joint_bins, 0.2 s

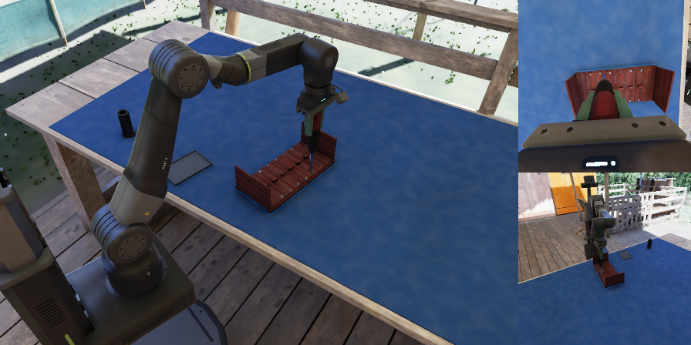R joints -1 37 55 1 87 83, 644 -55 203, 1 0 -100, -99 -13 -1, 34. Torso joints 303. Base. Camera -75 -755 958, 44 59 -68, 79 -61 -2

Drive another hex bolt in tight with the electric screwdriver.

128 123 138 128 123 128 0 128 128 128 128
